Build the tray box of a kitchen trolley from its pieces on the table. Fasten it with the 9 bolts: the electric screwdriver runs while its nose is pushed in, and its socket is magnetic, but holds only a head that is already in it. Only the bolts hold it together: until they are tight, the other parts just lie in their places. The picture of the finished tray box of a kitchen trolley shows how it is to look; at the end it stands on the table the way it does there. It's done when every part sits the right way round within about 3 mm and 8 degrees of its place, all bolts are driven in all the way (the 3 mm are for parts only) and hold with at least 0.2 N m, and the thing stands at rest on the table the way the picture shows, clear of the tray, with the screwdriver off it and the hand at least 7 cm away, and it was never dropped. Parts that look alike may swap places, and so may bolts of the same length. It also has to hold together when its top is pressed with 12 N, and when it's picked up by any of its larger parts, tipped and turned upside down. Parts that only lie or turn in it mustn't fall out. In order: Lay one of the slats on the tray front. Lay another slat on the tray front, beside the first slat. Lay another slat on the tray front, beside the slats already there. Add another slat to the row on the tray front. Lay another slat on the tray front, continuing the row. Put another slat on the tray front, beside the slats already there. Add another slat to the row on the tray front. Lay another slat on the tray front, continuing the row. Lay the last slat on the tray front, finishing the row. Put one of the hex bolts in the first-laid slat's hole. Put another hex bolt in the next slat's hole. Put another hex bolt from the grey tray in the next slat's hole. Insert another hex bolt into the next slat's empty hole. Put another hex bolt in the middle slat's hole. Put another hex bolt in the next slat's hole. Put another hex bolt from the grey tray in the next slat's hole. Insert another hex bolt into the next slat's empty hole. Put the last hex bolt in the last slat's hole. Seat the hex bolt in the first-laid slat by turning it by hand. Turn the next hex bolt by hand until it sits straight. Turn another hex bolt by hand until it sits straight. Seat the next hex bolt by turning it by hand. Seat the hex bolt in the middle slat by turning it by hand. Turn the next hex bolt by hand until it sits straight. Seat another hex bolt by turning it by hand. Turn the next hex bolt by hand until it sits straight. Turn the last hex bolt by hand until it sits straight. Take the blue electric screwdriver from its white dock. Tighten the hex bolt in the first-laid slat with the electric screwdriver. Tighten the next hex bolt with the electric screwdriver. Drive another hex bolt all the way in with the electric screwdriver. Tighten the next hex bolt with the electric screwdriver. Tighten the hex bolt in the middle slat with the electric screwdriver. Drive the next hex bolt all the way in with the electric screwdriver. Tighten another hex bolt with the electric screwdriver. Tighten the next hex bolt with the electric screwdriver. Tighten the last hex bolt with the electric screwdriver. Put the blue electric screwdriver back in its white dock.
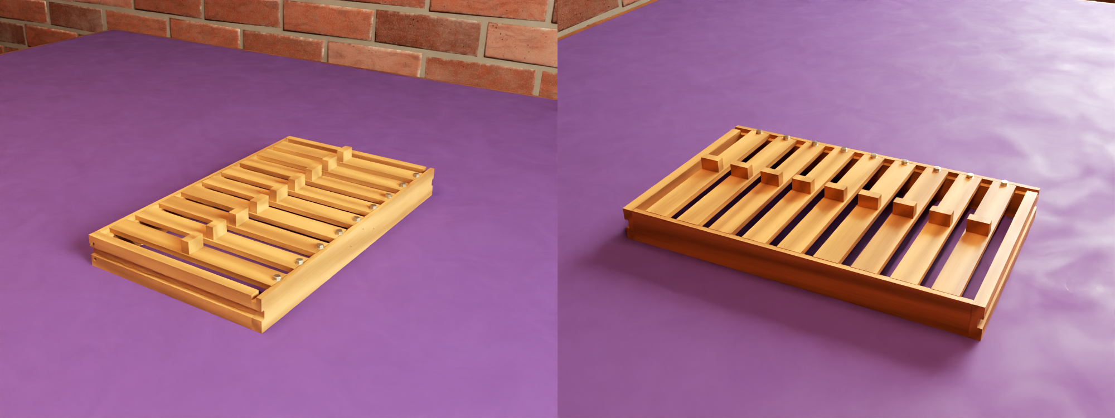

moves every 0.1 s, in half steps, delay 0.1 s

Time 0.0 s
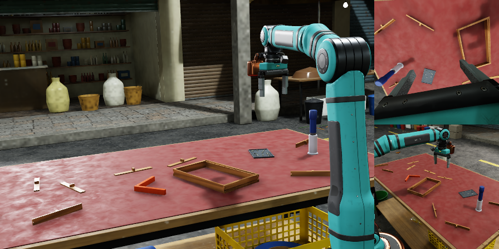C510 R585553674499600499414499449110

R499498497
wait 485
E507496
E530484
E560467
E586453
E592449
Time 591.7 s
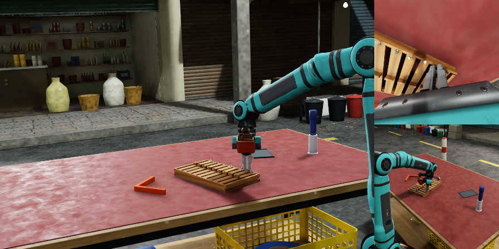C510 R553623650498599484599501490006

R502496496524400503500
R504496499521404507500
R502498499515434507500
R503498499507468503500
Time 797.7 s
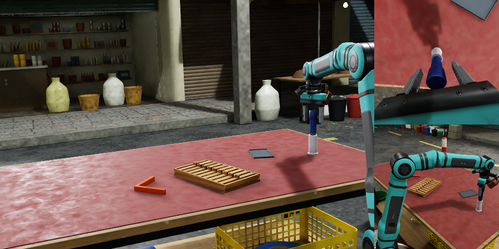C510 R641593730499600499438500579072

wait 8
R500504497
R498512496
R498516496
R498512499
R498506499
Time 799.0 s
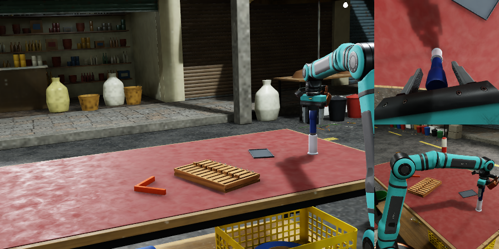C510 R641595730499600499438500579072

hold
R500498497
R500496497500500500460
R500496497500500500460
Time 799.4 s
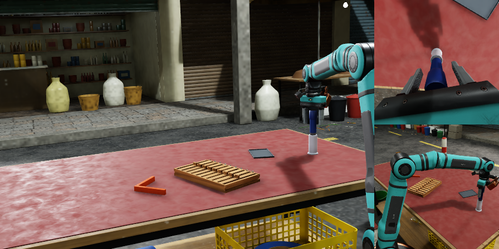C510 R641596730499600499438500579072

R500496497500500500460
R500498497501500498460
R500498497501500498490
R500498497500500500490
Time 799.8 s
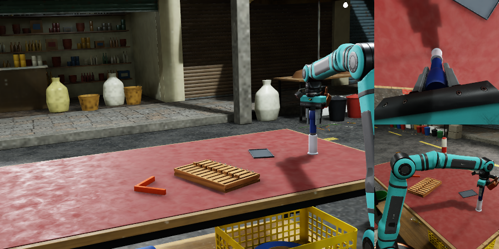C510 R641596730499600499438500579035

R500498497500500500490
hold
hold
hold
hold
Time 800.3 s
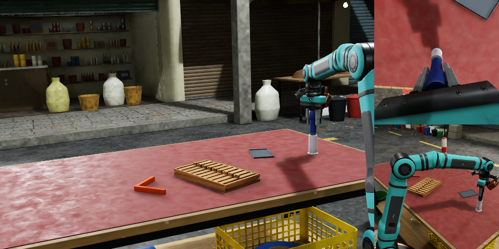C510 R641596730499600499438500579035

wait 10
R500488497
R500474497
R500446497
R500414497
R501394498
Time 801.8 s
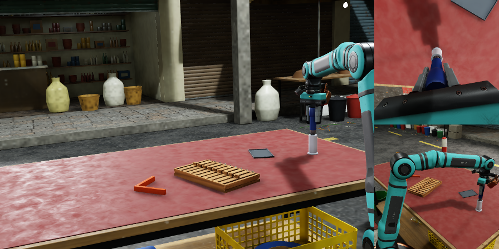C510 R641591730500600499438500579035

R501384498
R488394486
R466412463
R441442439
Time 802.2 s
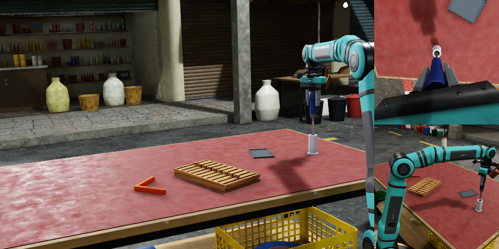C510 R640572729500600499438500579035

R424472419
R414498409
R411510407
R409512405
